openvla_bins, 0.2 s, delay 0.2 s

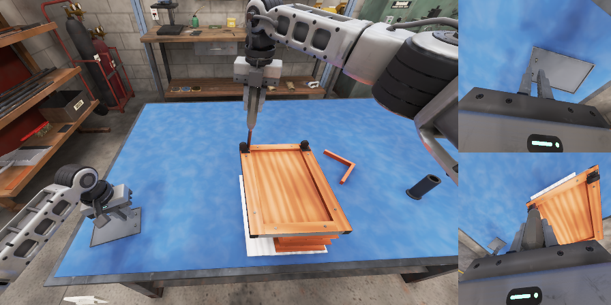R 68 -131 513, -1 70 71, 98 16 -14, 29. L -321 198 570, 13 67 73, -94 32 -12, 12. Base. Head 0 45. Camera 1365, 0 -71 -71

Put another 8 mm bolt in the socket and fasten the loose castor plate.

127 128 128 128 128 128 0 128 128 128 128 128 128 29 128 128 128 128 128
